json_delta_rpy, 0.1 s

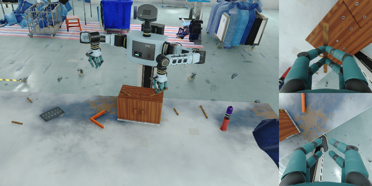R 413 -264 1057, 0 1 -100, -18 -98 -1, 16, tips 19 -16 131, 19 16 131, -19 16 131, -19 -16 131. L 474 252 1011, 0 1 -100, -54 -84 -1, 0, tips 19 6 129, 19 -6 129, -19 -6 130, -19 6 129. Base. Camera 1716 541 1832, -78 -27 -56, -36 93 5

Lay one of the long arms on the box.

{"right": {"position": {"x": -1.9, "y": -4.4, "z": 1.5}, "rotation": {"roll": 0.0, "pitch": 0.3, "yaw": 2.0}, "grip": 0.14}, "left": {"position": {"x": -3.2, "y": -14.8, "z": -2.2}, "rotation": {"roll": 0.0, "pitch": -0.1, "yaw": -1.9}}}
